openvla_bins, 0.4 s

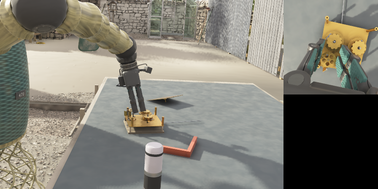R -15 42 1203, 21 93 30, 9 28 -96, 38. Camera 428, 5 -96 -26

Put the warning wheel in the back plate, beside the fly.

128 128 127 132 141 127 60
